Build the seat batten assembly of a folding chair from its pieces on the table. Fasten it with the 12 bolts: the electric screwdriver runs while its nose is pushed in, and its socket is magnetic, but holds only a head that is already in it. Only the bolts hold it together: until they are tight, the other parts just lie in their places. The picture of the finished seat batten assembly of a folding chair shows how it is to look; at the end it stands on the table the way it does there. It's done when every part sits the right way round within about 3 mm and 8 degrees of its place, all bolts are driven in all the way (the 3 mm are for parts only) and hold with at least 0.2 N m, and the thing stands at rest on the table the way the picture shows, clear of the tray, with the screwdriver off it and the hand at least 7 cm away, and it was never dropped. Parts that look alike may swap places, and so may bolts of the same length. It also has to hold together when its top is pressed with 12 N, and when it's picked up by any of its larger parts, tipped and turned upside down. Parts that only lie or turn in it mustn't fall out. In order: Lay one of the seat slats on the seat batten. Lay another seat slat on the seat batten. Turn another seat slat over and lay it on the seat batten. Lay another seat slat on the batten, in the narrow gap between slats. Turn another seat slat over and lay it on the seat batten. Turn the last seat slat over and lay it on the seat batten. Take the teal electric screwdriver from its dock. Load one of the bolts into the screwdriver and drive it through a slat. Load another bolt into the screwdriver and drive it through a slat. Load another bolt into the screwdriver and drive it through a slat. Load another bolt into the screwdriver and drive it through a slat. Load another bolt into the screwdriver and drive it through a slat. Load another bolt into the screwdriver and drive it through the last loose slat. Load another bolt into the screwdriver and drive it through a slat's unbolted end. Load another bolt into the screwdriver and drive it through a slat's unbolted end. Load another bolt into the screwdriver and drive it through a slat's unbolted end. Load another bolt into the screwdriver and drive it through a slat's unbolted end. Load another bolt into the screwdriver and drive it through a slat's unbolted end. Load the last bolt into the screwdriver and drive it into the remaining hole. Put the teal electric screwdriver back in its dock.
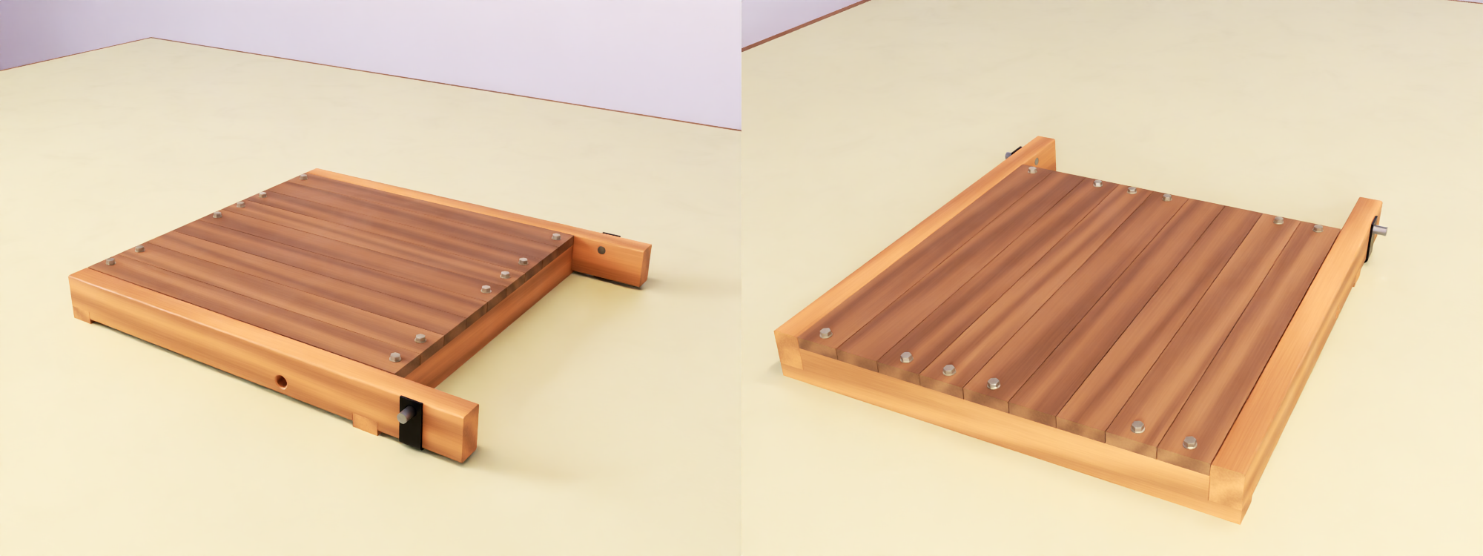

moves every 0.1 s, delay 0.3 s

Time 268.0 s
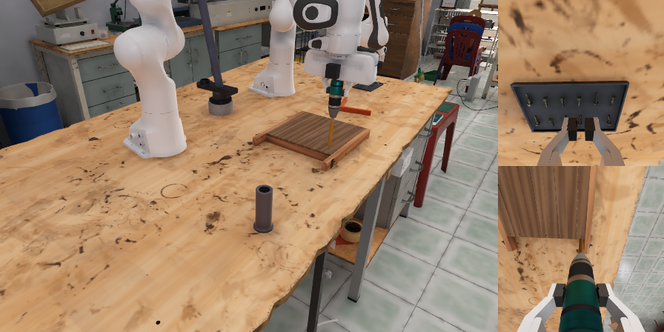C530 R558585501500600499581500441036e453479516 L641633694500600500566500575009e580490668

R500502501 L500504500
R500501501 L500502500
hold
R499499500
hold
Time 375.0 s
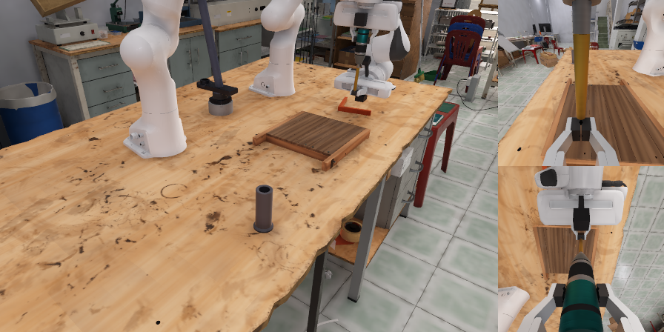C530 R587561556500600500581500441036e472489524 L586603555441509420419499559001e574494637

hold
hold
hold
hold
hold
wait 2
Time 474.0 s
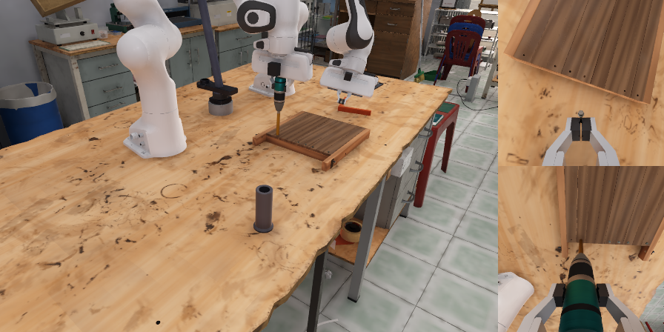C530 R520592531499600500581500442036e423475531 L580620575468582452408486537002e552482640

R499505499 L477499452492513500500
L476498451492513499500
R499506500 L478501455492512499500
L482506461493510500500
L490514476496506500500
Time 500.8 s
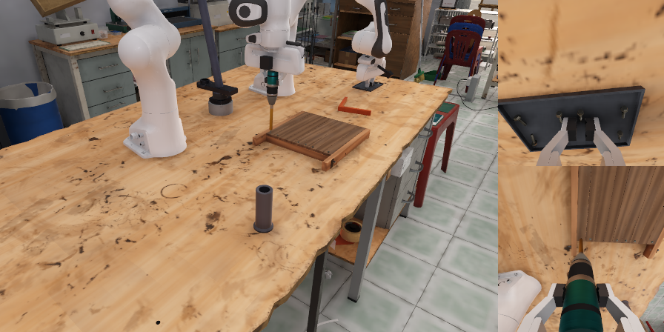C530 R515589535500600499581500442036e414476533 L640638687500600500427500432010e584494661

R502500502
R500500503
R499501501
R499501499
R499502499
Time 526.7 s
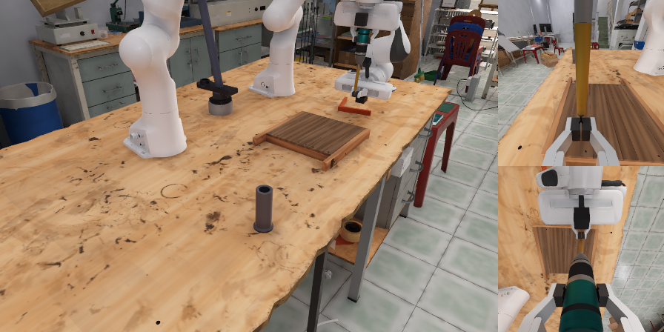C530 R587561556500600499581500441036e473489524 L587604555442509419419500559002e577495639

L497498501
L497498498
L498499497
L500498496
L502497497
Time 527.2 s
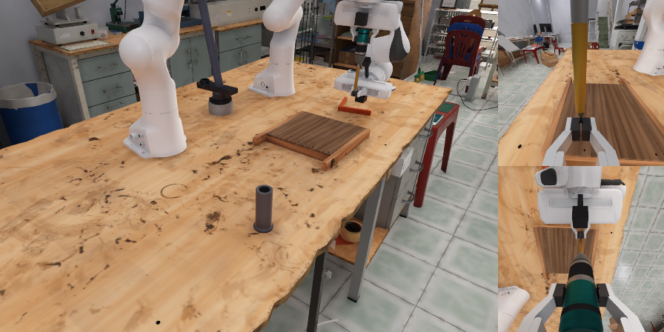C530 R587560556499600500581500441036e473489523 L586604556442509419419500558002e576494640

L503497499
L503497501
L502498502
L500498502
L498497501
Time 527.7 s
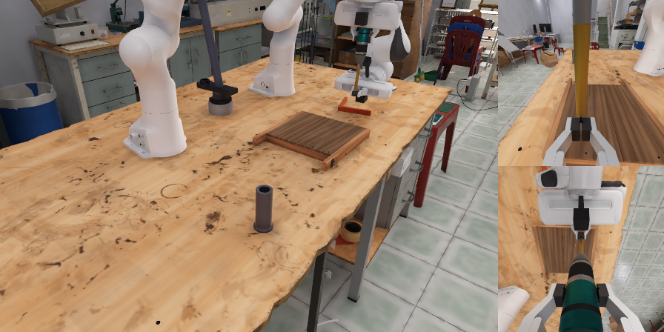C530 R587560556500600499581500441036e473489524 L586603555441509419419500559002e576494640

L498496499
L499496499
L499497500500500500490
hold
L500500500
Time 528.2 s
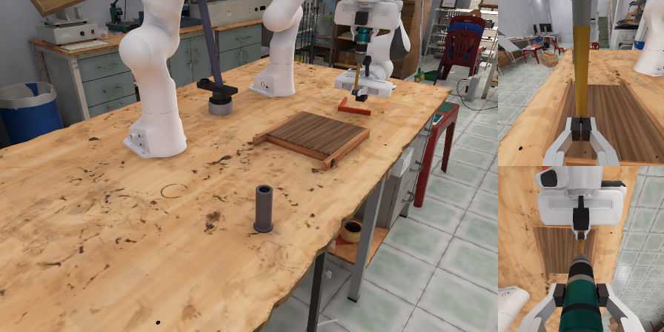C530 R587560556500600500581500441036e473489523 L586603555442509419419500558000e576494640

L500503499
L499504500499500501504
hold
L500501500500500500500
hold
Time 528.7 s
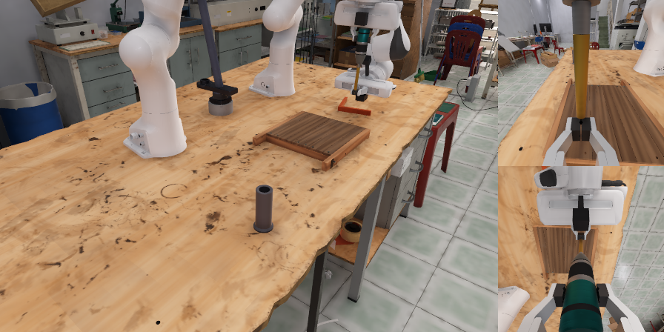C530 R587560556500600500581500441036e473489523 L586603555442509419419500558002e576494640

L500500500500500500504
L500500500500500500500
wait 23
L500501500500500500514
L500501500500500500508
hold
hold
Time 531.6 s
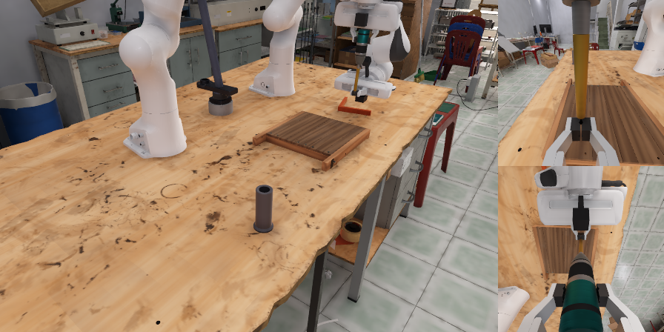C530 R587561556500600499581500441036e473489523 L586603555442508419419500559002e576494640

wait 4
L500500501
L503501506
L508503512
R497496502 L515507522502499500500
R493492506 L519510531504498500500
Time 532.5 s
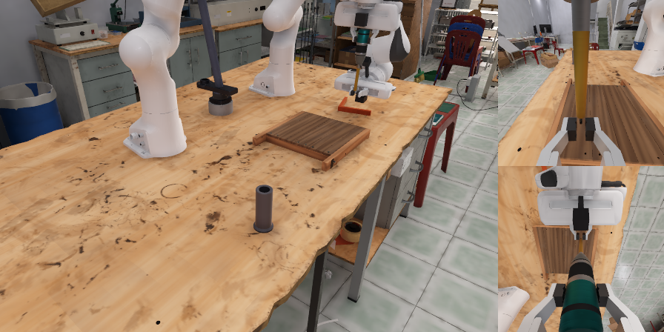C530 R587561556500600500581500441036e473489523 L586603555442508419419500559010e576494640

R482497515 L522510539508494500500
R470508524 L522508543513491501500
R461518530 L523507546516489501500
R460521530 L523507547518488501500
R460522530 L522506548518487501500
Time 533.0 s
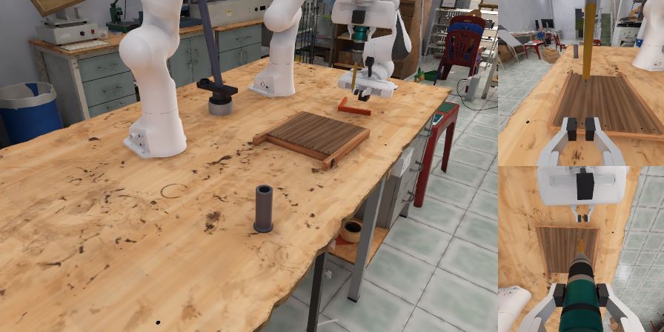C530 R584559559500600500581500441036e470487524 L593607568445513418417496555010e578494644

R461521530 L521505548518488501500
R462521530 L520505548519488501500
R465522528 L521506547519488501500
R475523520 L520507548519488501500
R487524509 L519508549518488501500
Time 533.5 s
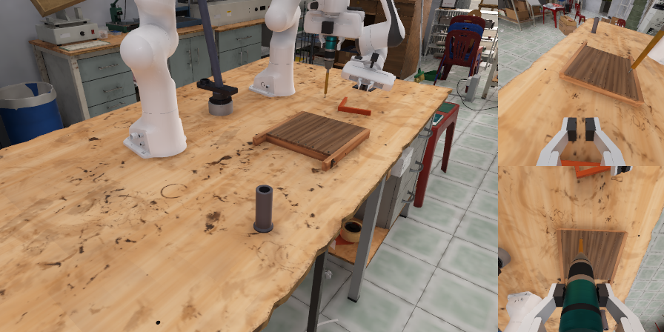C530 R563570574500600500581500441036e459481529 L605610593463538415407480532010e570486653

R495521501 L520508550518487500500
R498516499 L521508552519488500500
R500507499 L521508553519488501500
R500502500 L520508552519488501500
L521508550519487501500
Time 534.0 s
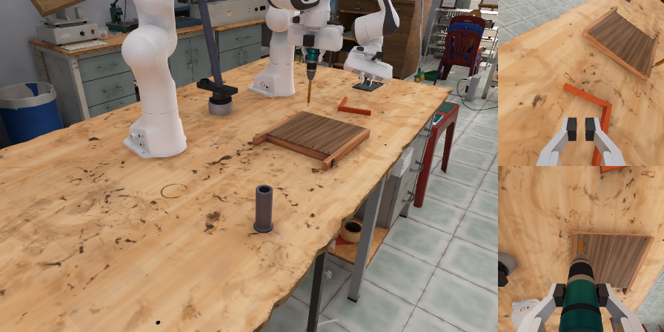C530 R552583583500600500581500441036e457481531 L615614618480563425404472503010e563481660

R500499500 L523506549519488501500
L523506550519488501500
L521507550519488500500
L521507550519487500500
L522506550519487501500
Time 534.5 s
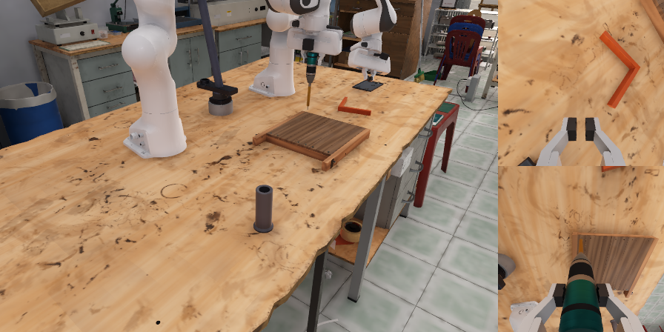C530 R552585583500600500581500441036e458481530 L626618645492584446408473473010e562480664

L522506550519488501500
L521507550519488501500
L520507547518488500500
L521506543517489500500
L516512531513492500500
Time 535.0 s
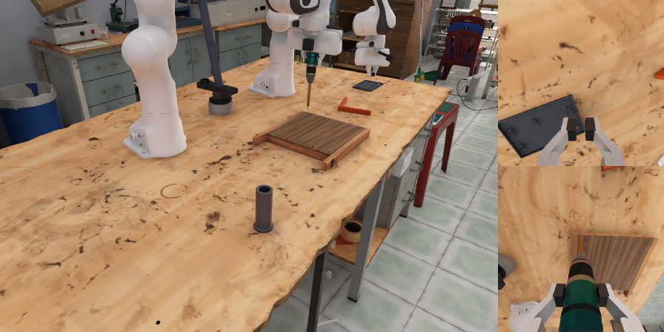C530 R552585583500600500581500441036e458481530 L636621671498597475417485446010e567482664

L509519518508496500500
L503520507504499500500
L501515502
L501508499
L500504500
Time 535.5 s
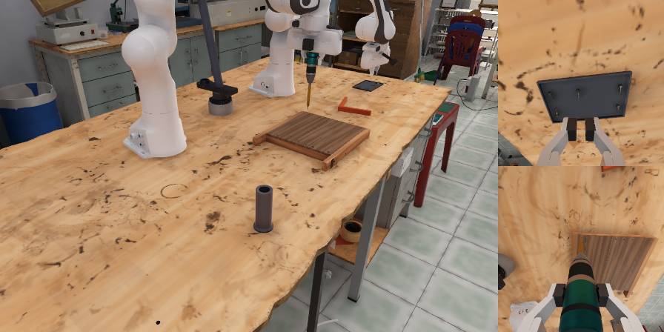C530 R552585583500600500581500441036e458481530 L644627690499600499428498431010e577489661

hold
hold
L500500499
hold
hold
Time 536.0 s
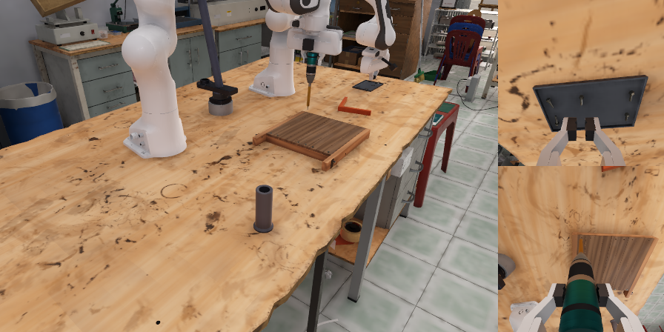C530 R552585583500600500581500441036e458481530 L645631691499600500428500431010e581492660

hold
hold
hold
hold
hold
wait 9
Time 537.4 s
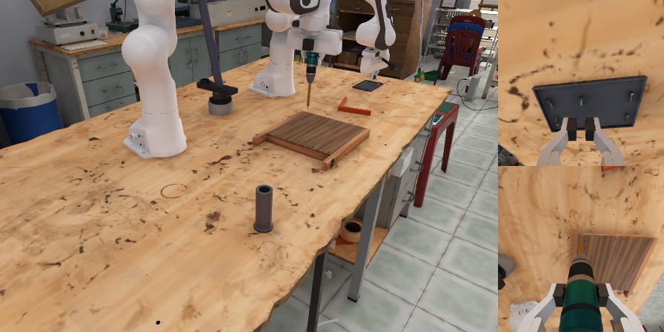C530 R552585583500600500581500441036e458481530 L645631691499600500428500431010e581492660

hold
hold
hold
hold
hold
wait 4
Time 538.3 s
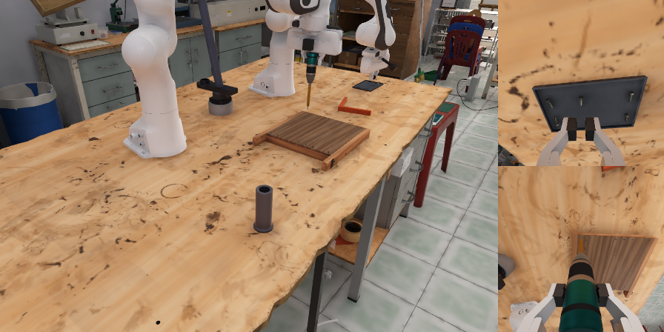C530 R552585583500600500581500441036e458481530 L645631691499600500428500431010e581492660

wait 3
R500500499 L500504500
R500502498 L500511501500501500500
R500505498 L499516501
R500506498 L499515501500501500500
R500505499 L500511501
R500503499 L500508501
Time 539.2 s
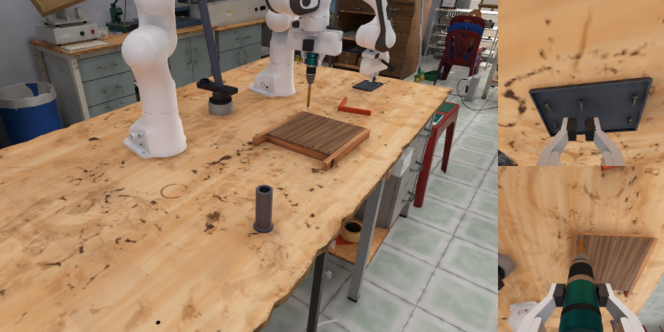C530 R552586582500600500581500441036e458481530 L645634691499600500427500432010e582493660

R501502500
R501501501
R500501501 L500500500
R499501501
R498500499
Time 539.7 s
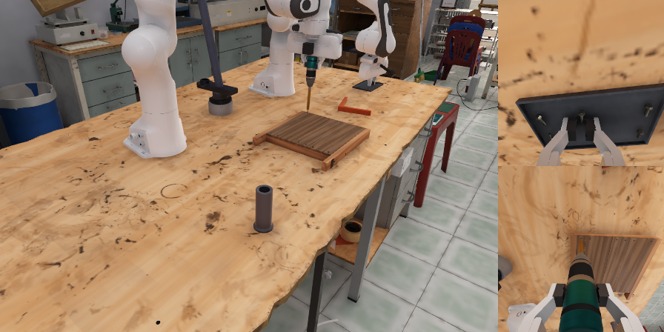C530 R552588582500600500581500441036e460482530 L644638691499600501427500432010e586496661

R499500498
R501500498
R503500498
R503499500
R501499503
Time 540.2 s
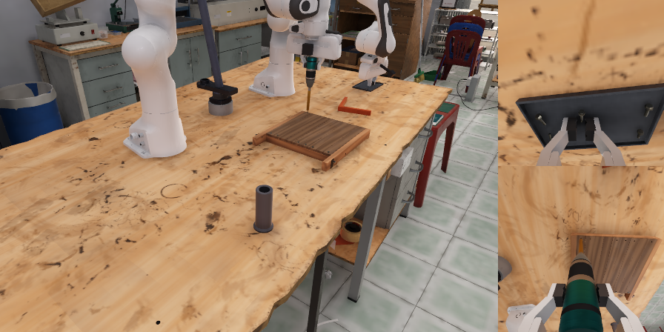C530 R552589582500600500581500442036e460482530 L644639691499600500427500432010e586496661

hold
R499500501
R499501499
R499501499
R500501500
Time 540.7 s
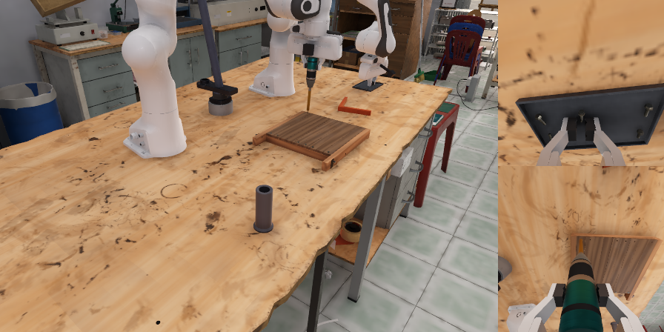C530 R552589582499600499581500441036e461483530 L644639691499600500427500432010e586496661

hold
hold
hold
hold
hold
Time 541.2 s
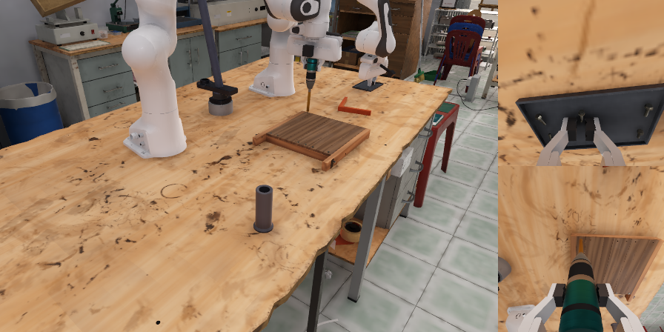C530 R552590582500600500581500441036e461483530 L644639691499600500427500432010e586496661

hold
hold
hold
hold
hold
hold
hold
hold
hold
hold
hold
hold
hold
hold
hold
hold
hold
L500500499
L501499499
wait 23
L500501499
hold
hold
hold
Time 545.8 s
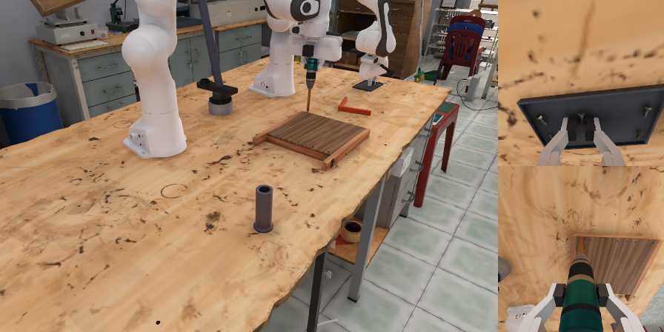C530 R552590582500600500581500441036e461483530 L645638691499600500427500432010e586496660

hold
hold
hold
hold
hold
hold
hold
hold
hold
hold
hold
hold
hold
hold
hold
hold
hold
hold
hold
hold
hold
L500499500
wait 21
L500500500500500500497
hold
hold
L500500500500500500497
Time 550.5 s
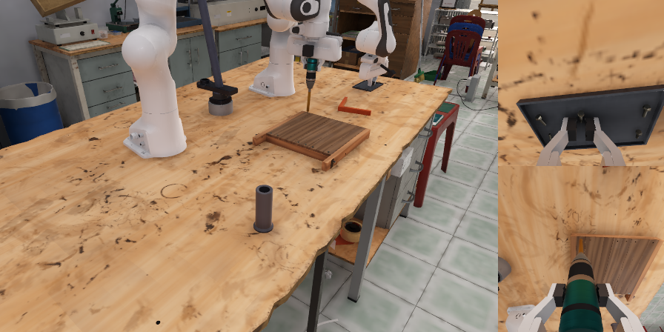C530 R552590582500600500581500441036e461483530 L645638691499600500427500432010e586496660

hold
hold
hold
hold
L500500500500500500504
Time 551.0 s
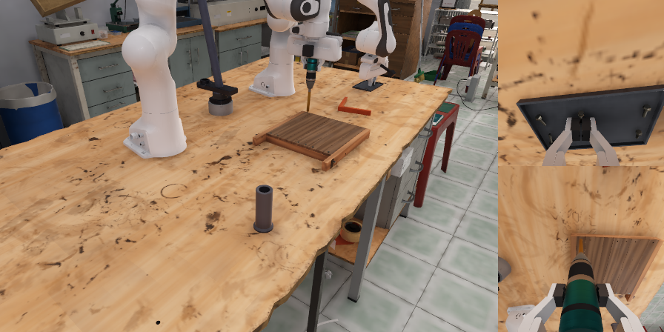C530 R552590582500600500581500441036e461483530 L645638691499600500427500432002e586496660

hold
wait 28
L500498500
R500500500 L499491500
R499501499 L498481498
R499503500 L497470495499502500500
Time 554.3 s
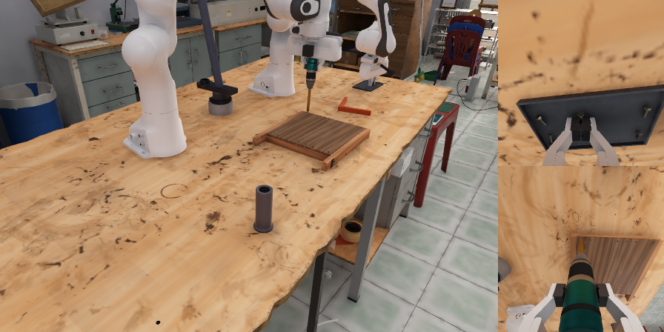C530 R552590582500600500581500441036e461483530 L645638691499600500427500432002e586496660

R500504500 L492468488496505501500
R500506500 L483477474492511502500
R499506499 L474489461489516503500
R499506499 L471496453488518503500
L471498451487518503500
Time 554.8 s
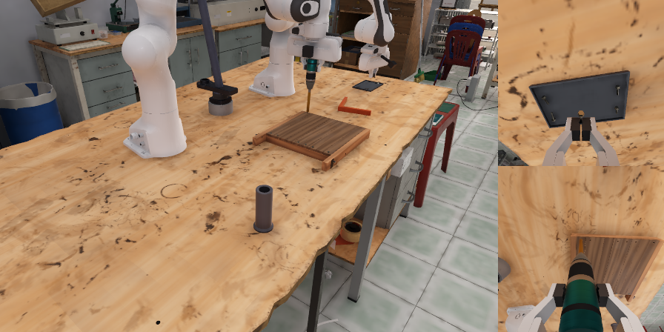C530 R552591582500600500581500441036e461483530 L642626687499600497423497436002e577489661

L471500450487518503500
R500505500 L471499451487518503500
L471498453487518504500
L472497454486518504500
R499505500 L472497454486518504500
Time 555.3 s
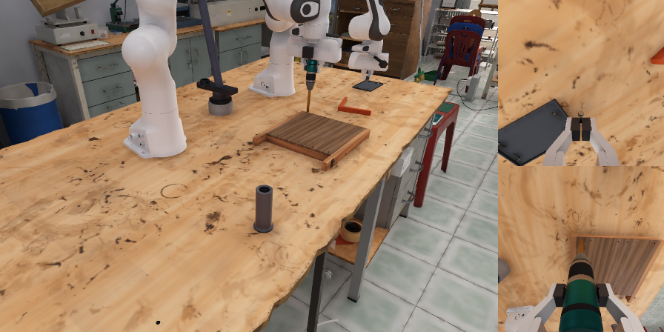C530 R552591582500600500581500441036e462483530 L627624663490597477407483466002e566482663

L472496454487518503500
R499505500 L472496455487518503500
R499505500 L472497455487518503500
L471499457486518504500
L469500457486518504500
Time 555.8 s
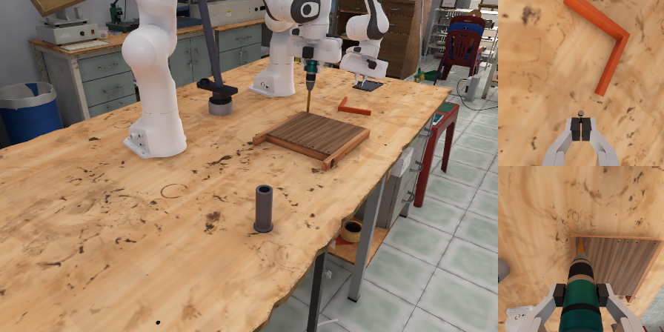C530 R552592582500600500581500441036e462483530 L613623639475589461403474503002e561480661

R499506500 L468498457487518503500
R499506499 L469495455487518503500
L470494455487518503500
L471495455487518504500
L470497453487518504500
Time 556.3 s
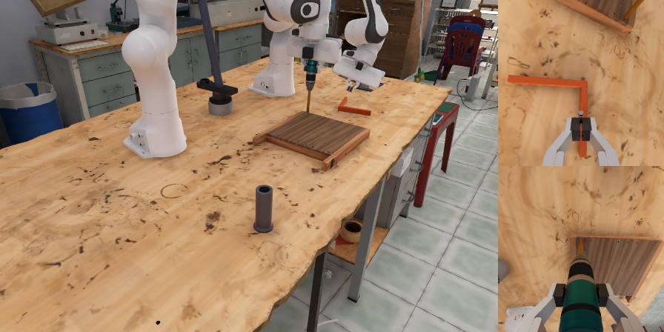C530 R552592582500600500581500441036e462483530 L597621616456577453412474540002e560481656

L469499452487517503500
L468499453486517503500
L469499455486518503500
L470498456487518503500
L471500457488517503500
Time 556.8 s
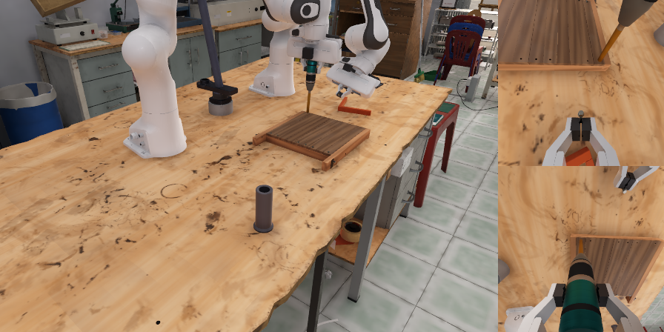C530 R552592582500600500581500441036e462483530 L581619592437564455432483571002e562483648

L476505463489514503500
R500505499 L481512472492510503500
R500505500 L491518485496505501500
L498520494
R499505500 L502517499
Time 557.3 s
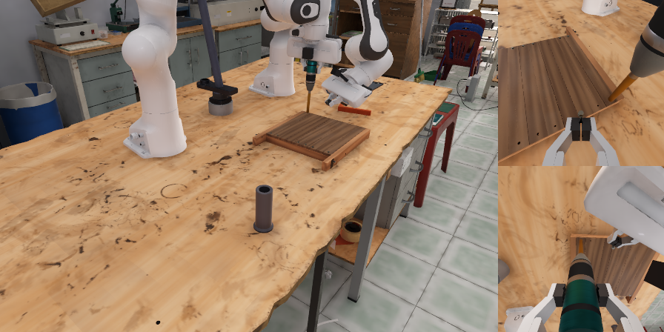C530 R552592582500600500581500442036e462483530 L567620572422551464457498590002e567490638

L502512499
L502507499
L501505499
R499505499 L501503499
L500503499
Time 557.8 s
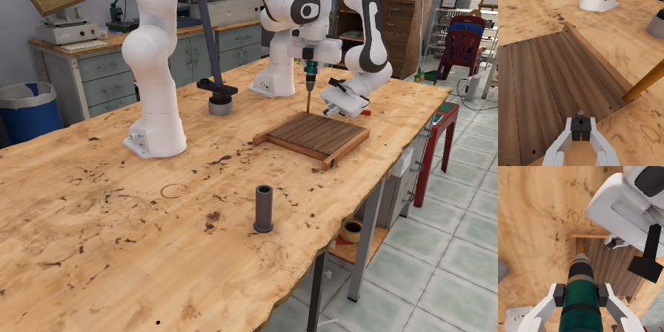C530 R552592582500600500581500441036e462483530 L566628569421550465459499591002e573496632

L500503499
R500505499 L499503499
hold
L500504499
hold
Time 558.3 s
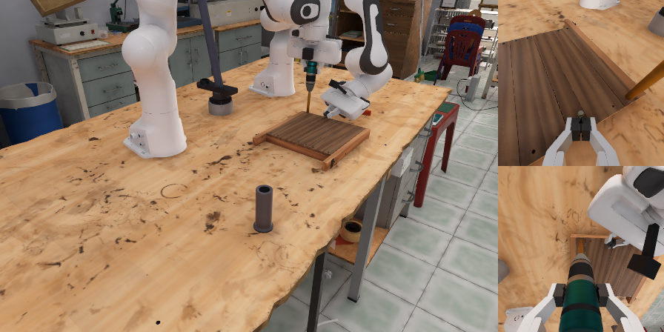C530 R552592582500600500581500441036e462483530 L566629569421550465459500591002e574497631

L499504500
hold
hold
hold
hold
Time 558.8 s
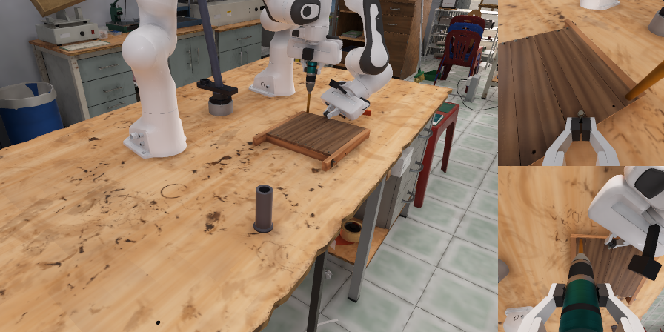C530 R552593582499600500581501442036e462483530 L566629568421550465459500591002e574498631

hold
hold
hold
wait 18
R499503499
R499497499
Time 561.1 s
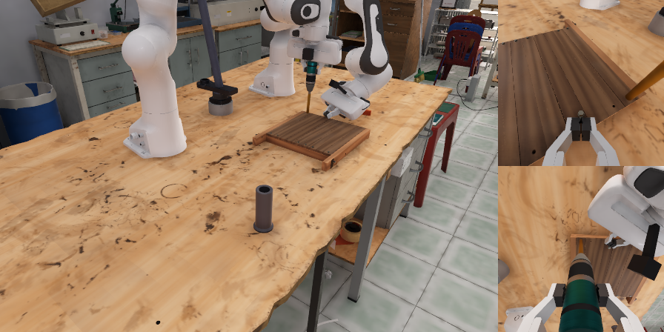C530 R552593582499600500581501442036e462483530 L566629568421550465459500591002e574498631

R499490500
R499482499 L499504500500500500500
R501471498 L499501500
R507460495 L499494500
R515458491 L501482499500499501500
